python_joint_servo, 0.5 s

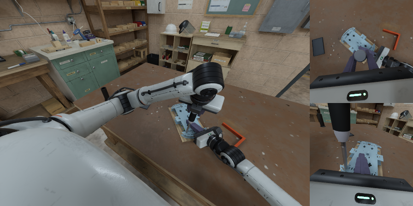R joints 43 25 -73 85 -138 11 7, 564 79 54, 54 77 -34, 82 -57 0, 0. L joints 63 16 -56 110 40 -115 70, 507 67 208, 48 3 -88, 7 -100 0, 34. Torso joints 345. Base. Head 33 43. Camera 139 45 559, 61 40 -68, 54 -84 0
right.servo_j([0.754, 0.445, -1.279, 1.484, -2.410, 0.189, 0.129])
right.gripper.move(0.000)
left.servo_j([1.104, 0.280, -0.971, 1.923, 0.699, -2.011, 1.216])
left.gripper.move(0.034)
torso.move(0.345)
base.move(0.000, 0.000, 0.000)
head.move(0.576, 0.750)

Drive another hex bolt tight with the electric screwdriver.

right.servo_j([0.756, 0.446, -1.282, 1.485, -2.408, 0.207, 0.131])
right.gripper.move(0.001)
left.servo_j([1.284, 0.436, -1.049, 1.844, 0.908, -1.867, 1.187])
left.gripper.move(0.024)
torso.move(0.342)
